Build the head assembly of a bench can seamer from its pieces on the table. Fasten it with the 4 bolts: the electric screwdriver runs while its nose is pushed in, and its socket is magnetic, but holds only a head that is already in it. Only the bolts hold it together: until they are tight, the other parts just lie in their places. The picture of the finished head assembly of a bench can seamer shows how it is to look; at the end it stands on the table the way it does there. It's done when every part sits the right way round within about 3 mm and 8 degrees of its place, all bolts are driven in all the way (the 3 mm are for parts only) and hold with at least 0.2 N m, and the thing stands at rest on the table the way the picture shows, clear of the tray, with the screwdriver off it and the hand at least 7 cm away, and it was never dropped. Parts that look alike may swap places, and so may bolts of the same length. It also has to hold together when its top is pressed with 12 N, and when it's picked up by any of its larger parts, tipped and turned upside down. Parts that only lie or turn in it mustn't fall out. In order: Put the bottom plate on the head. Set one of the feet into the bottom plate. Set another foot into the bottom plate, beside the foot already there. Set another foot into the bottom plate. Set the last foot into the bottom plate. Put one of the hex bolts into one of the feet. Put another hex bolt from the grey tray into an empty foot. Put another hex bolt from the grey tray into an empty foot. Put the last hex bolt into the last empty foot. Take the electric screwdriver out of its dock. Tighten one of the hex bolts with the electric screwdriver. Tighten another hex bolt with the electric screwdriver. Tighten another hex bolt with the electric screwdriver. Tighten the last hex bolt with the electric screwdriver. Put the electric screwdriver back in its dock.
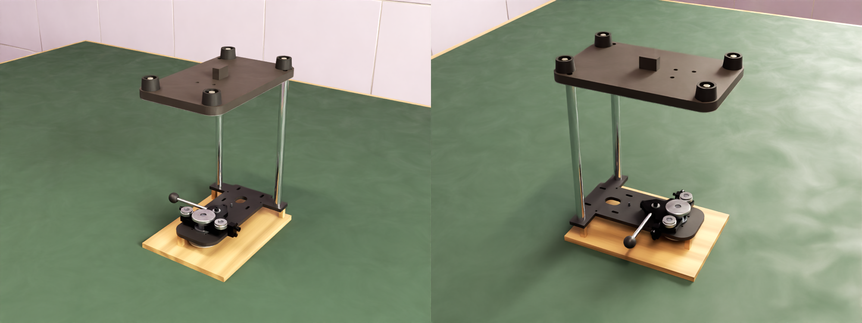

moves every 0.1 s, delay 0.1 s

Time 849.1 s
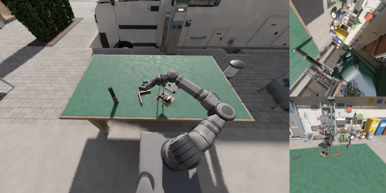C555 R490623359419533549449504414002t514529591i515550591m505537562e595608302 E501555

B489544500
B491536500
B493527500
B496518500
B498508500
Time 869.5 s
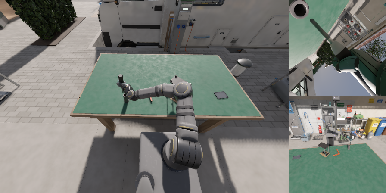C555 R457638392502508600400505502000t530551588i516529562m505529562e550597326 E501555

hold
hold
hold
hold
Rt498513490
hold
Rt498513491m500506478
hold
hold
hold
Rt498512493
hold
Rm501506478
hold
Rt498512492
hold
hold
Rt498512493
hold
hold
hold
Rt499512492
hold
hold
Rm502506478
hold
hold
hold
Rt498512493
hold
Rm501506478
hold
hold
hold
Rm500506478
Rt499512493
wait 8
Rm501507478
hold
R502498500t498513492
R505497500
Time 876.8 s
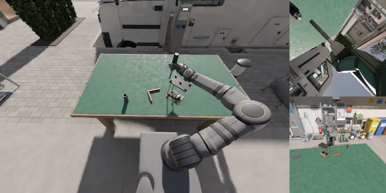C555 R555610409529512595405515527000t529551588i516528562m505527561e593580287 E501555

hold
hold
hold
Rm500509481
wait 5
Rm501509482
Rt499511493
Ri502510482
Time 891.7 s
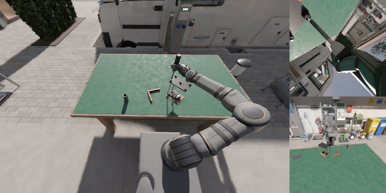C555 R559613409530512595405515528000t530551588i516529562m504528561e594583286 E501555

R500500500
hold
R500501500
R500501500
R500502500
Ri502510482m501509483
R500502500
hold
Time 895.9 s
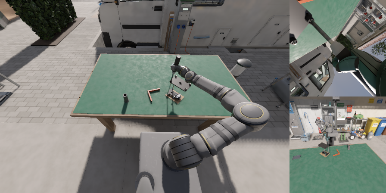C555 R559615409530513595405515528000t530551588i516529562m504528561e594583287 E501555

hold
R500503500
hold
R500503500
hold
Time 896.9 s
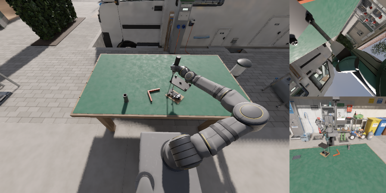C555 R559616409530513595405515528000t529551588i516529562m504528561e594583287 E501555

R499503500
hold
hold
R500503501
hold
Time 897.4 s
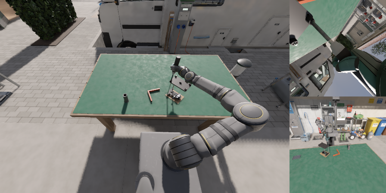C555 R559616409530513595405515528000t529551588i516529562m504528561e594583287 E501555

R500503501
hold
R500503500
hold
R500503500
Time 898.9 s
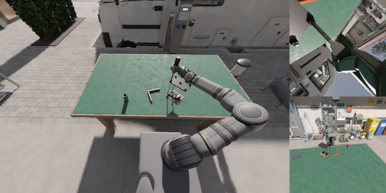C555 R559617409530513595405515528000t530551587i516529562m504528561e595583287 E501555

Rt498511493
R500503501
hold
Rm501509483
R500503500
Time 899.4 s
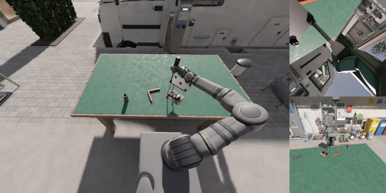C555 R559617409530513595405515528000t530551587i516529562m504528561e595584287 E501555

R500503500
hold
hold
hold
hold
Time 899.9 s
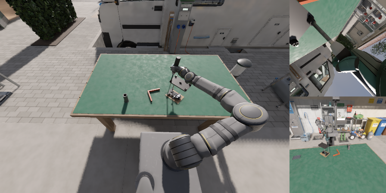C555 R559617409530513595405515528000t530551587i516529562m505528561e595584287 E501555

Re418414523
Rm500509483
hold
hold
R500503506499501500500e512511497
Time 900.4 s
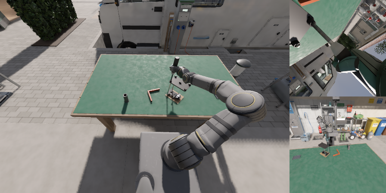C554 R559615412534516593407517532000t529551587i516529562m504528561e580565294 E501555

R500503505
R500503503499503499500
hold
hold
R500501501
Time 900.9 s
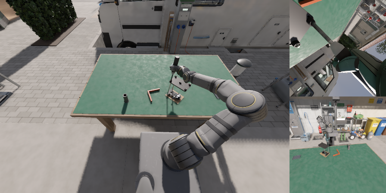C555 R559618411534518592407517531000t529551587i516529562m505528561e584570291 E501555

R500499501
R500497501
R500496501
R500493501
R500491501i502510482m500509484
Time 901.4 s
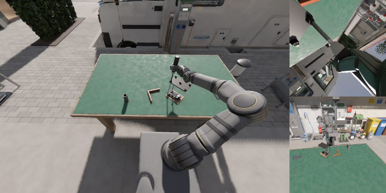C555 R559617411534517592407517531000t529551587i516529562m505528561e584571290 E501555

R500487502
R500483502
R501484502i502510482
R501486502
hold
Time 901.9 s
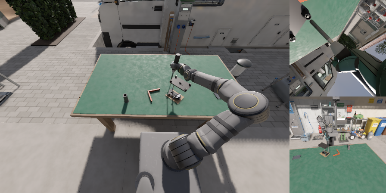C555 R559613411534516593407517532000t530551587i517529562m505528561e584570289 E501555

R500494501
hold
hold
hold
hold
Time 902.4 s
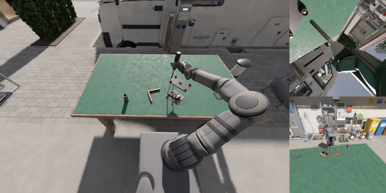C555 R559611412534516593407517532000t530551587i517529562m505528561e584569289 E501555

hold
hold
hold
hold
hold
hold
hold
hold
Ri501510482
hold
hold
hold
hold
hold
hold
hold
Rm500509485
hold
hold
hold
hold
hold
hold
Ri502510482
hold
hold
hold
hold
hold
hold
hold
hold
hold
Rm500509484
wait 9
Ri501510482
hold
hold
hold
hold
R501499500
R503499501500501500500
R507498504500502501500
R511498508500505501500
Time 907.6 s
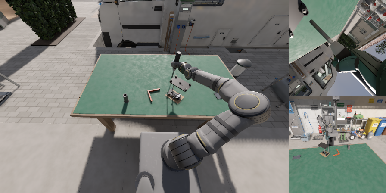C555 R560611412535515593407517532000t530552587i516529562m505528561e584569289 E501555

R516498511500507501500
R522498515500509500500
R526497518501511500500
R528498519501511501500t499511494i502510482
R526499518501511501500
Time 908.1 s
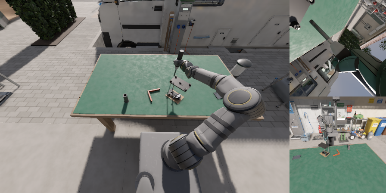C555 R568610417544515589410516542000t530552587i516529562m505528561e581568292 E501555

R521499515501509501500
R516499512500507500500t499511493
R510500507500505500500
R506501504
hold
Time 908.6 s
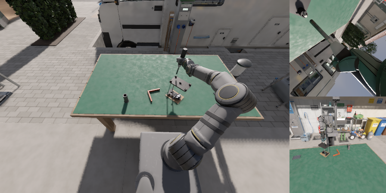C555 R575610422553514584415515551000t530551588i516529562m505528561e576568297 E501555

hold
R501499500
hold
hold
hold
hold
hold
hold
hold
hold
hold
hold
hold
hold
Ri501510482
hold
hold
hold
hold
hold
hold
hold
hold
hold
Rt498511493
hold
hold
hold
hold
hold
hold
Ri502510482
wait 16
Rt499511493
hold
hold
R500500499
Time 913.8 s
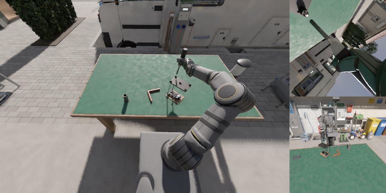C555 R576611422553514583416515552000t530551588i516529562m505528561e576568298 E501555

R500501498
R500503497
R500504497
R500505497
R499504498
R499503499
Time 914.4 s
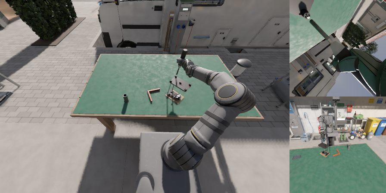C555 R576612422553513583416515552000t530551588i516529562m505528561e576568298 E501555

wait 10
Ri501510482
hold
hold
hold
hold
hold
hold
hold
hold
R500500499t498511493
R500501499
hold
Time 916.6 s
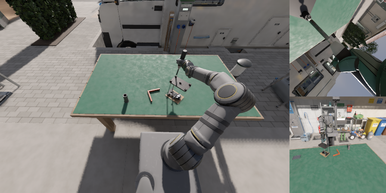C555 R575613421553514583416515552000t530552588i516529562m505528561e576568298 E501555

R500501500
R500502500
hold
R500502500i502510482
R500502500
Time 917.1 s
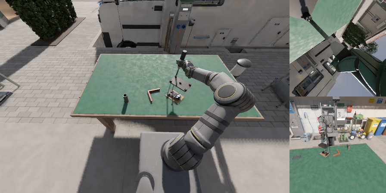C555 R575614421553514583416515552000t529552588i516529562m505528561e576568298 E501555

R500502500
R501502500
Rt499511493
hold
R500500500
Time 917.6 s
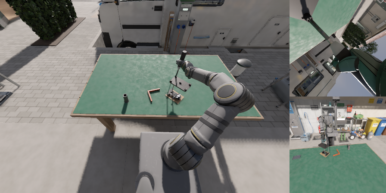C555 R575615421553514583416515552000t530552588i516529562m505528561e576569298 E501555

hold
hold
hold
Re484490505
hold
hold
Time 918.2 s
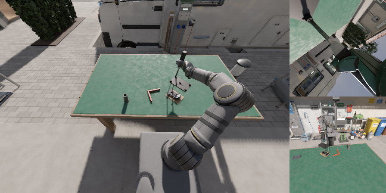C555 R576615421554514583416515552000t530552587i516529562m505528561e575568299 E501555

hold
hold
R500501500
R500503500
hold
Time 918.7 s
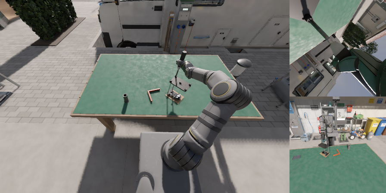C555 R575615421553514583416515551000t530552587i516529562m505528561e572566300 E501555

R501504500
Rm501509484
hold
R500503500
hold
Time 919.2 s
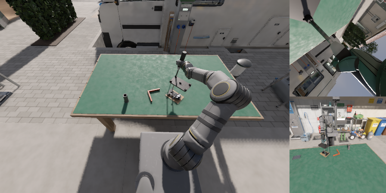C555 R575616421553514583416515551000t530552587i516529562m505528561e572567300 E501555

R500504500
hold
Rm500509484
hold
hold
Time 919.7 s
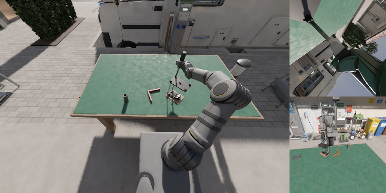C555 R575616421553514583416515551000t530552587i516529562m505527561e572567300 E501555

R500504501
hold
hold
hold
hold
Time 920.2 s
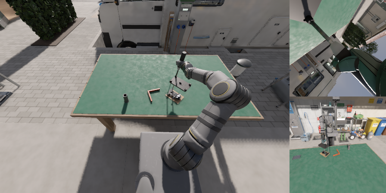C555 R575616422553514583416515551000t530552587i516529562m505527561e572567300 E501555

R500504500
hold
hold
hold
R500504500
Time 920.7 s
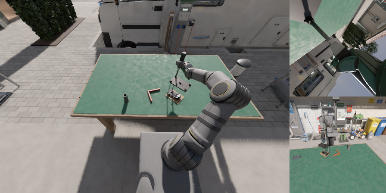C555 R575617421553514583416515551000t530552587i516529562m505527561e572567300 E501555

Rm500509484
hold
hold
R501504501
hold
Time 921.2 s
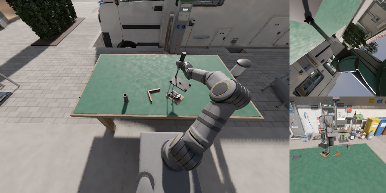C555 R575617421553514583416515551000t530552587i516529562m505527561e572567300 E501555

hold
R500504500
hold
hold
hold
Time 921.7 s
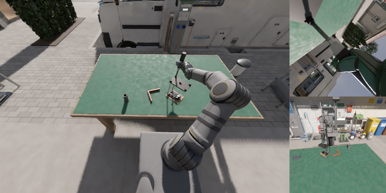C555 R575617421553515583416515551000t530552587i516529562m505527561e572567300 E501555

hold
R500504501
hold
hold
hold
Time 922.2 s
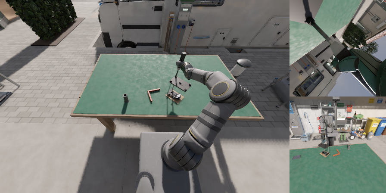C555 R575617421553514583416515551000t530552587i516529562m505527561e572567300 E501555

R500504500
hold
hold
Rm500510485
hold
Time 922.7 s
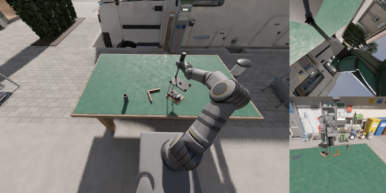C555 R575617421553514583416515551000t530552587i516529562m505527561e572567301 E501555

R500504500
hold
hold
R501504501
hold
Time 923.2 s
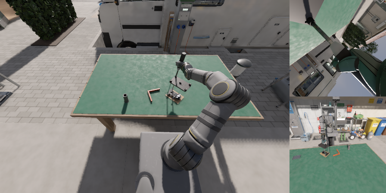C555 R575618421553514584415515551000t530552588i516529562m504528561e572567300 E501555

R501504500
R501504500
hold
hold
hold
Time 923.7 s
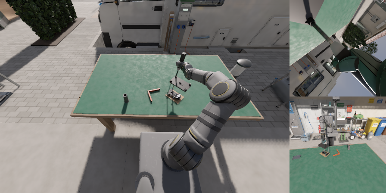C555 R575618421553515583415515551000t530552587i516529562m504528561e572567301 E501555

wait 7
Rm501509484
hold
Re431483522
Rt498511493
R500504500
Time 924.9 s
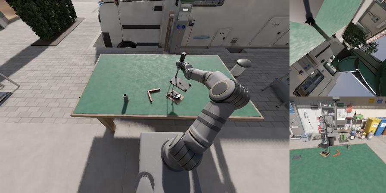C555 R575618422553515583416515552000t530552587i516529562m505528561e571567301 E501555

hold
hold
R501502500
hold
R500500501m500510485
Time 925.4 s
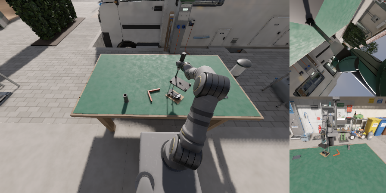C555 R575618421553515583415515551000t529552587i516529562m505527561e555563305 E501555

R501497501
R501494501
R502490501t499511493
R502487501
R502483501
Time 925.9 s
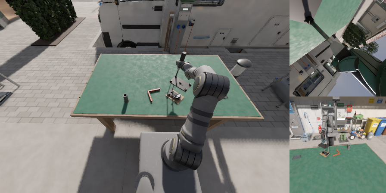C555 R575617421553515583416515551000t530552587i516529562m505528561e555562305 E501555

R501484501
R501488501
R500492501
hold
R500498500
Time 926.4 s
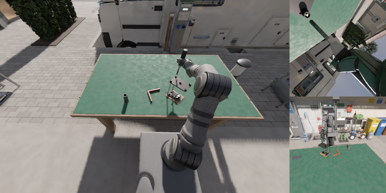C555 R576611422553513583416515552000t530552587i516529562m505528561e555561303 E501555

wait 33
Ri501510482
hold
Rm499510485
hold
hold
hold
hold
Rm500510485
hold
Rm501510485
hold
Ri502510482
hold
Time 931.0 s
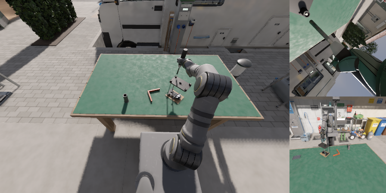C555 R576611422553513583416515552000t530552587i516529562m505528561e555561303 E501555

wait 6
R501499498
R503498496500499501500
R507498492500498501500
R511498488500496501500
R517497483500495500500
R522496478500493500500
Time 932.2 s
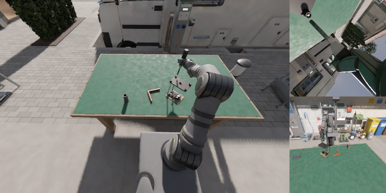C555 R577611420552513584415514550000t530552587i516529562m505528561e556560302 E501555

R526496474500492500500
R530497471499490501500
R532497470499490501500m499510485
R532498469499489501500
R529499470500490501500
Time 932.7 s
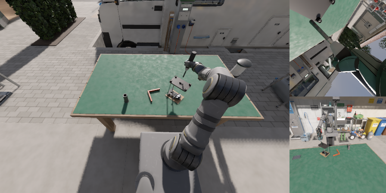C555 R587610411543513590410514541000t530552587i516529562m505528561e560558298 E501555

R526499473500491500500
R521500478500493500500
R517501483500494500500
R512501488m500510485
R507501492
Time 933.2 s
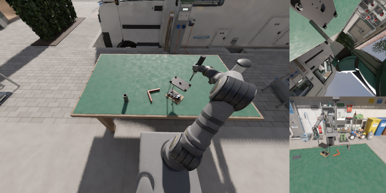C555 R596609401532512594406514531000t530552587i516529562m504528561e565559295 E501555

R504500496
R502500498499499500500m501510485
hold
hold
hold
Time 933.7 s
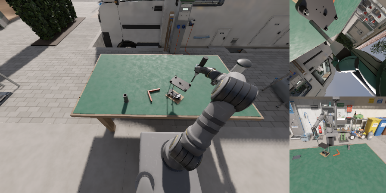C555 R598610399530512595405514528000t530552587i516529562m505528561e566559295 E501555

hold
hold
hold
hold
hold
hold
Rm500510485
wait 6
Ri501510482
Rm499510485
hold
hold
hold
hold
Rm500510486
hold
hold
Ri502510482m501510485
hold
hold
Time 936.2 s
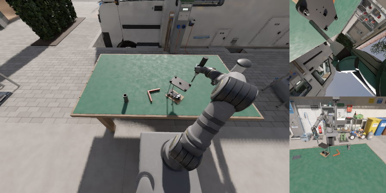C555 R598610399530512595405514528000t530552587i516529562m504528561e566559295 E501555

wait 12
Rm500510485
hold
hold
hold
hold
hold
hold
hold
Ri501510482
hold
hold
R499500499
R498501498
R497503497m499510485
R497504497
R497505496
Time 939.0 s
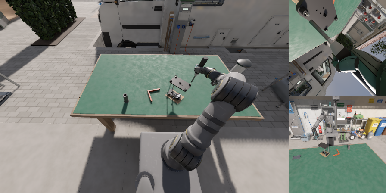C555 R598611399530512595405514528000t530552587i516529562m505528561e566559295 E501555

R497505497
hold
R499502499i502510482m500510485
R499501499
Rm501510485
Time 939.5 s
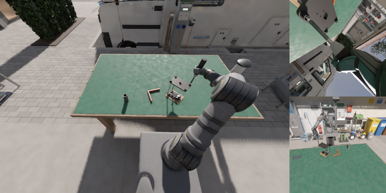C555 R597612398530512595405514528000t530552587i516529562m504528561e566559295 E501555

hold
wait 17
R501500501
hold
hold
hold
